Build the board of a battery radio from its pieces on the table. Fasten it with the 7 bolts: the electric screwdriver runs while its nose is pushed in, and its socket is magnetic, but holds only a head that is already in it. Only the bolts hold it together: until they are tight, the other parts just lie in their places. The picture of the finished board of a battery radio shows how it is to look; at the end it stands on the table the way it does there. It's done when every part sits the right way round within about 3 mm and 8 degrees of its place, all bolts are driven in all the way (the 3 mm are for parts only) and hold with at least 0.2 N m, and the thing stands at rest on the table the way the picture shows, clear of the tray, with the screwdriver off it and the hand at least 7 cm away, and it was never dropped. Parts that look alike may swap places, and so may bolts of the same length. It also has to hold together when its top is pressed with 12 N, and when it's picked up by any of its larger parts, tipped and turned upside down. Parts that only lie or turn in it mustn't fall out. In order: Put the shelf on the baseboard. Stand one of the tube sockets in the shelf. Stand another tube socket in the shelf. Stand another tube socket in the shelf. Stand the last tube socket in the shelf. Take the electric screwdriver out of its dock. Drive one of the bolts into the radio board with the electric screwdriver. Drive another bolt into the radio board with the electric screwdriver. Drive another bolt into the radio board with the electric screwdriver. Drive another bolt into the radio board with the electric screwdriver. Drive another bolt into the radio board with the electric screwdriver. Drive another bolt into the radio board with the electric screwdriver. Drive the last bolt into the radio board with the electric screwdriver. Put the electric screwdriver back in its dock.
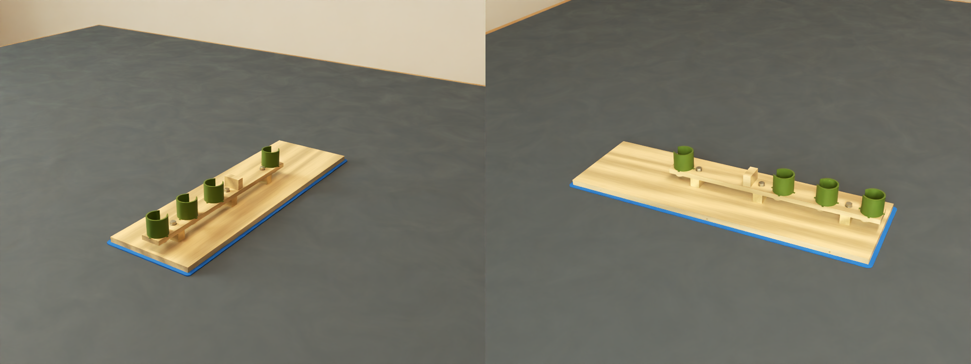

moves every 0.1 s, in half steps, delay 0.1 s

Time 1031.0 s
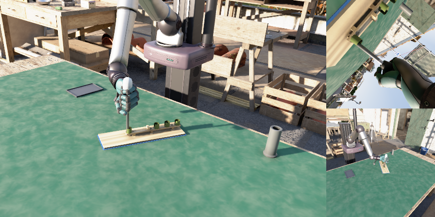C526 R469614475466510407594511467000t535565602i520539567m505537567r491532564l478531561e471524572

Rr498510491l500508488
R499508503
hold
hold
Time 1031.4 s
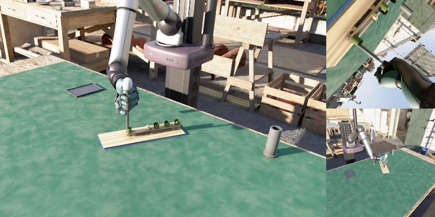C526 R469614475466510407594511467000t535565602i520539567m505537567r491532564l478531561e471525572

R500508504
hold
hold
Rr499510491
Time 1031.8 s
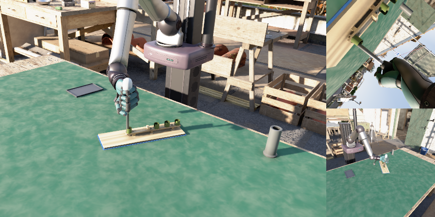C526 R469615475466510407594511467000t535565602i520539567m505538567r490532564l478531561e470525572

Rl501508487
hold
hold
hold
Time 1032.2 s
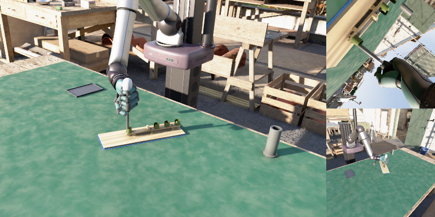C526 R469615475466510407594511467000t535565602i520539567m505538567r491532564l478531561e470525572

hold
Ri501507491
hold
Rr500510491
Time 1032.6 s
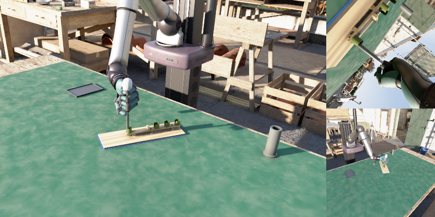C526 R469615475466510407594511467000t535565602i520539567m505538567r491532564l478531561e470525572

hold
R500502504
R500494504
R508490507496500509500r499510491
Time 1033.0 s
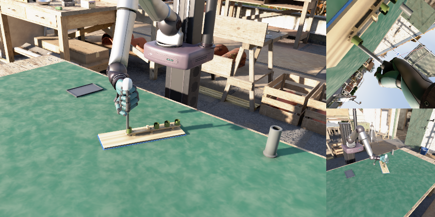C526 R469615475466510407594511467000t535565602i520539567m505538567r491532564l478531561e470525572

R521490514490500521500
R535492520483500533500
R546492524481500541500
R551496525479500547500
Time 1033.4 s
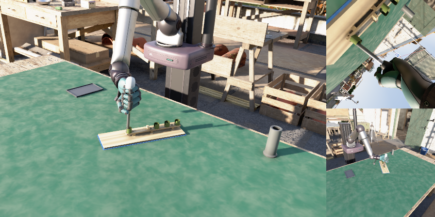C526 R471613476465504406593517467000t535565602i520539567m505538567r491532564l478531561e472523572

R552498527478500549500
R546502524482500543500
R532502517486500530500
R519500510
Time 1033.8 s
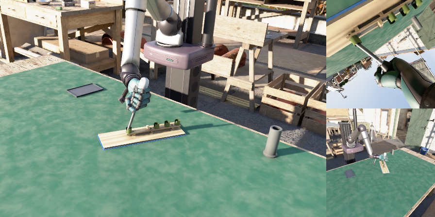C526 R479611479467487407586535464000t535565602i520539567m505537567r491532564l478531561e478523569

R509496509m501509492l501508487
R505490506497500504500r498510491
R505486506
R510478506
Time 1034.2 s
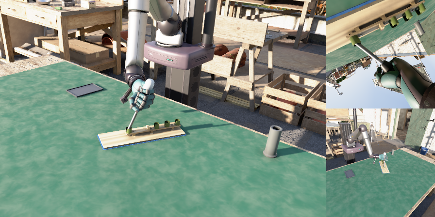C526 R482611480468481407584540463000t535565602i520539567m506537567r491532564l478531561e480523568

R513472507m500509492
R513472507
R510474506i500507491m499509492
R512482510
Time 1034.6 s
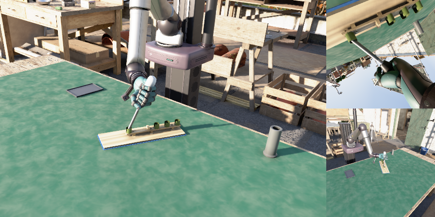C526 R483608481468480407583541462000t535565602i520539567m506537567r491532564l478531561e481520570

R515488517
R522490525
R525490527r499510491e504488507
R522494525
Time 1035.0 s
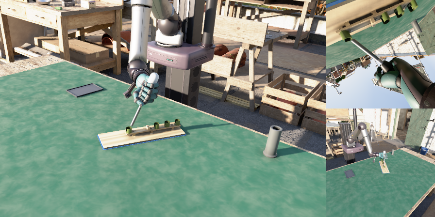C526 R485606483468480407583541463000t535565602i520539567m505537567r491532564l478531561e482518571

hold
hold
R502496504
hold
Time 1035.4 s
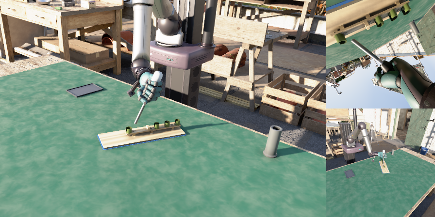C526 R488605486468480407583541463000t535565602i520539567m505537567r491532564l478531561e482517572

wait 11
Ri501507490
hold
Rr500510491
Rl500508487
hold
hold
Ri501508491
Rr499510491
hold
hold
Rr498510491
hold
hold
Rl501509487
hold
hold
hold
hold
Rr499510491
Rm500510492
hold
hold
hold
hold
hold
hold
hold
Ri500508491
hold
Rl501508488
hold
hold
hold
hold
hold
hold
Ri501508491
Rl500508488
hold
hold
hold
hold
hold
hold
hold
hold
hold
Rl501509488
hold
Ri501508492
hold
hold
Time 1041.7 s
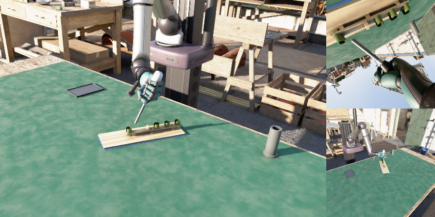C526 R488605485468480407583541462000t535565602i520539567m506538567r491532564l478531561e483517572

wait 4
Ri501508491
hold
hold
Rl500508487
R502488504
R505474502502498499500
R521460501503494496500
R544452498503490494500m500509492
R571454495506482490500r500510491
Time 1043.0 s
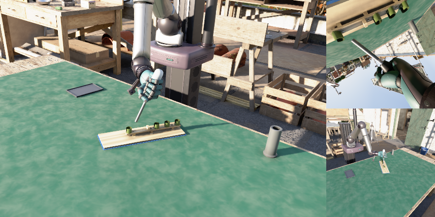C526 R489603485469481407584540463000t535565602i520539567m506538567r491532564l478531561e483515573

R596458491509478486500
R615464488510472484500
R628468486510470484500r499510491
R633470483510470484500
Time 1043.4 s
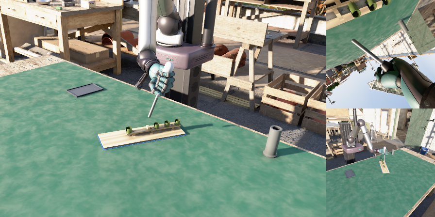C526 R502597484477485404589536473000t535565602i520539567m506538567r491532564l478531561e487510576

R636476479512470485500
R639478478513470486500
R642480478513470486500
R644480478511470487500i501507491
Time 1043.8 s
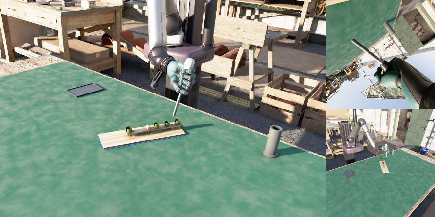C526 R523593480492492401595530490000t535565602i520539567m506538567r491532564l478531561e492509576

R644482478513472486500r498510491l501508487
R641484477512472489500e525520474
R640488479512474489500
R642490483513474491500
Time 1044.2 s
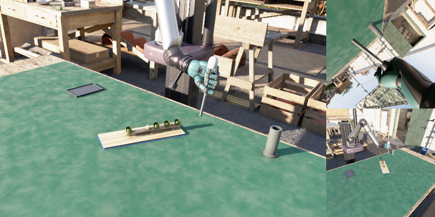C526 R546591476507498400597523506000t535565602i520539567m506537567r491532564l478531561e497510573

R646492486513476491500
R648492486512478492500
R648488486512480492500
R643486485511480494500
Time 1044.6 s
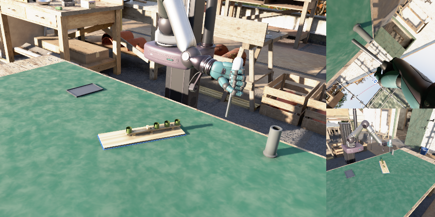C526 R569591472520504402596518520000t535565602i520539567m506537567r491532564l478531561e502514568

R638484483509482495500i500508491
R629486483507486496500
R620488488507490496500
R606488492505492497500r499510491
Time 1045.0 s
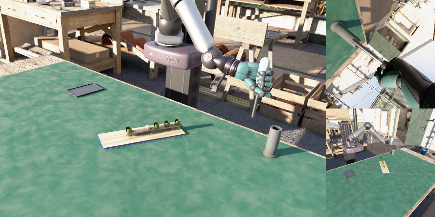C526 R591589469529507405594514530000t535565602i520539567m506537567r491532564l478531561e510519563

R590488496m499509492
R572488499502496499500
R556490500
R539490502
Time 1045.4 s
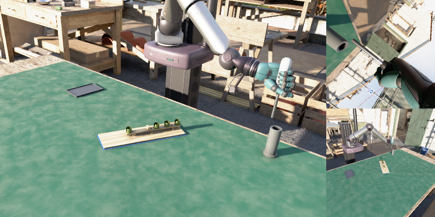C526 R606588467532509406594512533000t535565602i520539567m505537567r491532564l478531561e517523560

hold
hold
hold
R502496504
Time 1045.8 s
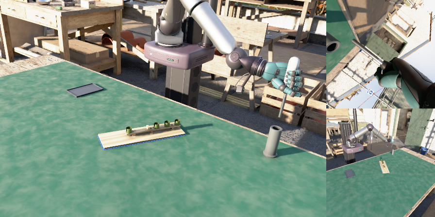C526 R611587467533509406593512534000t535565602i520539567m505537567r491532564l478531561e520524560

Rm500509492
Ri501507491
hold
hold
hold
hold
hold
hold
Rl501509488
hold
hold
Rm500510492
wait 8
R496498497
R488500486
R482504473
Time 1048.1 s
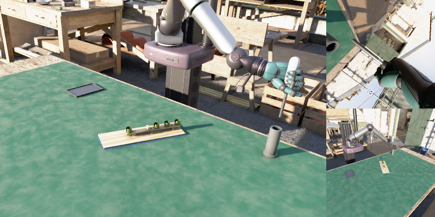C526 R611587467533509406593512534000t535565602i520539566m505537567r491532564l478531561e520525560

R478504466
R479504464e489528483
R479504464
R482510469
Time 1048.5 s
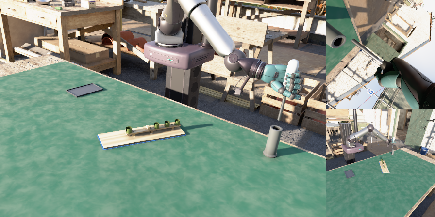C526 R608588462533509406593512534000t535565602i520539566m505537567r491532564l478531561e519527558

R488516481l500508488
R495524494
R498528501
R499536503
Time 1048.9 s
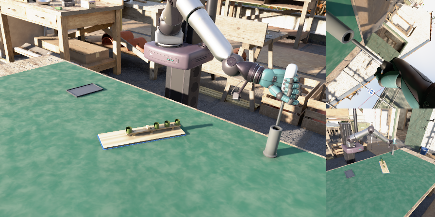C526 R606591458533509406593512534000t535565602i520539566m505537567r491532564l478531561e518531556

R499548503
R500558504
R500564504
R500566504r499510492
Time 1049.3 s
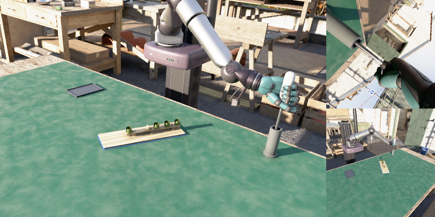C526 R606598458533509406593512534000t535565602i520539566m505537567r491532564l478531561e518535554

R499566503
R499560503
R499548503
R498534505
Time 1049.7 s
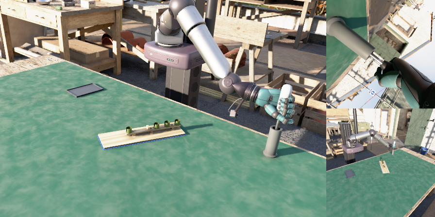C526 R606608458533509406593512534000t535565602i520539566m505537567r491532564l478531561e520542551

R498524505
R498518505r499510491l501508487
hold
hold
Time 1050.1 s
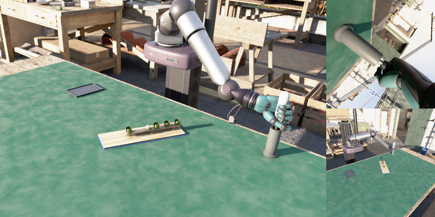C526 R606613458533509406593512534000t535565602i520539566m505537567r491532564l478531561e520546550

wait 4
Rm501510492
hold
hold
hold
Rm500509492
R500500504
R500502504m499510492
R500504504
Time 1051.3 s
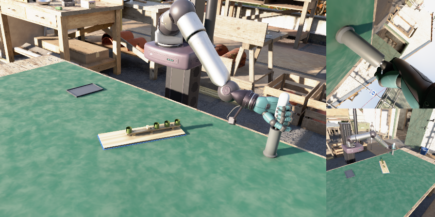C526 R606614458533509406593512534000t535565602i520539566m506537566r491532564l478531561e520546550

R501504502
R501504502
R501506502
R500506504
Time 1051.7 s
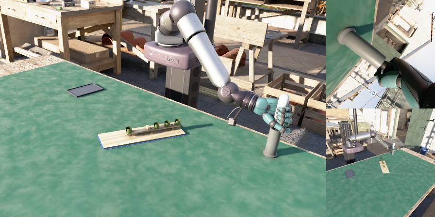C526 R606615458533509406593512534000t535565602i520539566m505537567r491532564l478531561e520547550

R499506503
R499506503
R499506503
R499506503
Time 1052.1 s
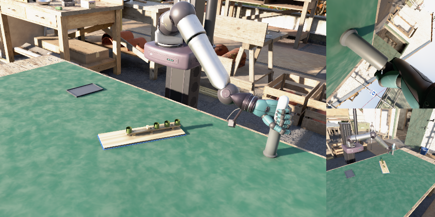C526 R606617458533509406593512534000t535565602i520539566m505537567r491532564l478531561e521548549

R499506503
Ri501508491l500508488
hold
hold
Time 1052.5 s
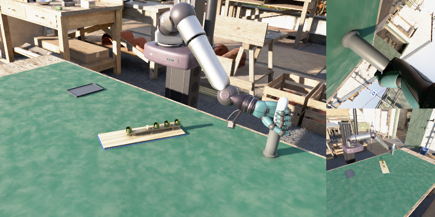C526 R606618458533509406593512534000t535565602i520539566m505537567r491532564l478531561e521549549

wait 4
Rl501509488
hold
hold
hold
Ri500502498m500503497r499503497l500504495
Rt499496504i500498507m500502500
Rt498481515i500501533m500502516r499501508l501502500
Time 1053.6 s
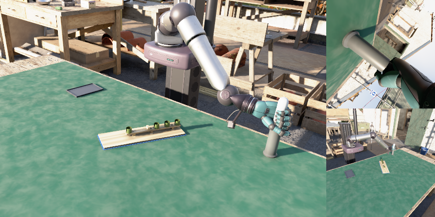C526 R606618458533509406593512534000t535565602i520539567m505537567r491532564l478531561e521549549

Rt493451523i501527555m499525547r499513538l500503519
Rt484437517i502562550m499556555r497547556l497527542
Ri503560525m499564538r499569545l492561540
Rt487467497i500540501r498560518l495565520
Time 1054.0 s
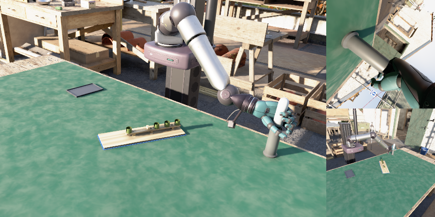C526 R606618458533510406593512534025t528521626i521564624m505559614r489544604l477535585e521549549

Rt493485496i499515497m500521500l497545497
Ri499507498r499512498l502516495
Rm500503499r500505499l501507497
Rl500504498
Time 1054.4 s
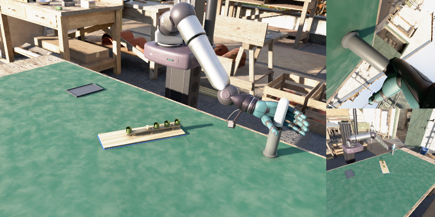C526 R606618458533510406593512534096t515489623i521604625m504606626r487604622l472601604e521549549

hold
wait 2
R498500501
R496498509
R490498521
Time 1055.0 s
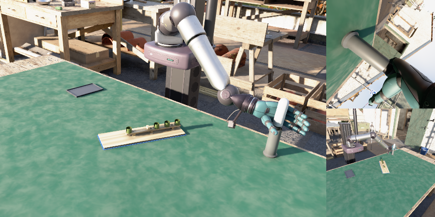C526 R606618458533510406593512534096t515488623i521605624m504606625r488607622l472605602e521549549

R485498537e479484502
R482498552
R476498567
R473500579
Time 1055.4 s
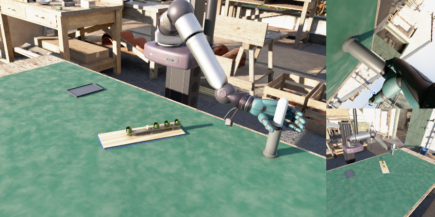C526 R604618463533509406593512534096t515488623i521605624m504606625r488607622l472605602e518546550

R472498584
R470498585
R472498580
R473500570
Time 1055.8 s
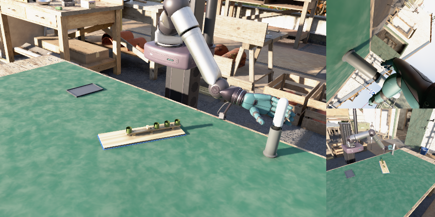C526 R600618476533509406593512534096t515488623i521605624m504606625r488607622l472605602e514540552

R477500557
R484498544
R491498530
hold
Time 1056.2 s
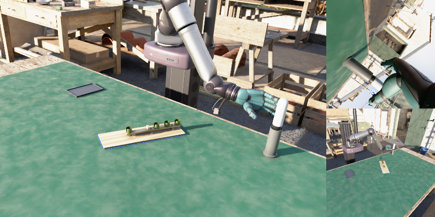C526 R597618484533509406593512534096t515488623i521605624m504606625r488607622l472605602e512536553

R497498508
hold
hold
R499498503
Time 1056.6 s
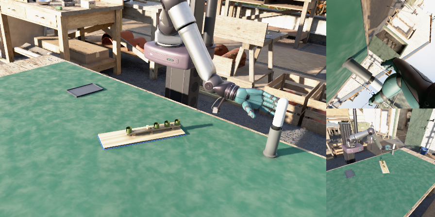C526 R596618485533509406593512534096t515488623i521605624m504606625r488607622l472605602e511535554

hold
hold
hold
hold
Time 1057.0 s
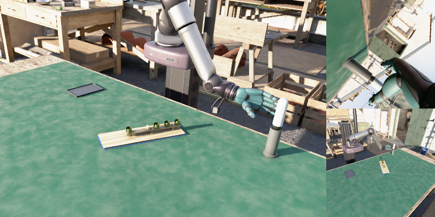C526 R596618485533509406593512534096t515488623i521605624m504606625r488607622l472605602e511535554

hold
hold
hold
hold
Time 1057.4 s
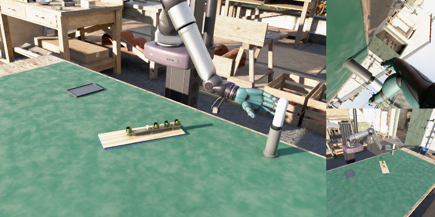C526 R596618485533509406593512534096t515488623i521605624m504606625r488607622l472605602e511535554

done
